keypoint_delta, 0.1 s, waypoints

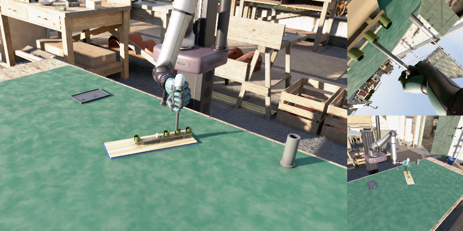R 18 442 961, -33 2 -94, 94 5 -33, 0, tips 35 65 102, 20 39 67, 6 37 67, -9 32 64, -22 31 61. Base. Camera 604, 2 44 90, 100 -5 0

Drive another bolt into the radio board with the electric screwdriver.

R500502500500499500500499500t498503498i502508489m500508489r499510492l501509489 B500500500
